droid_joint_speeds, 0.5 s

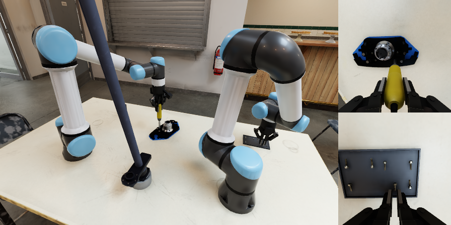R joints -37 8 133 141 90 145, 464 -554 40, 0 0 -100, -3 -100 0, 8. L joints 30 2 113 115 90 100, 398 67 184, 1 -1 -100, -94 34 -1, 29. Camera -506 -309 682, 83 28 -48, 33 -94 1

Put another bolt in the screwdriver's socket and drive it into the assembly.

[0.00, 0.01, 0.00, 0.01, 0.00, 0.00, 0.89, 0.00, 0.00, 0.01, 0.00, 0.00, 0.00, 0.77]
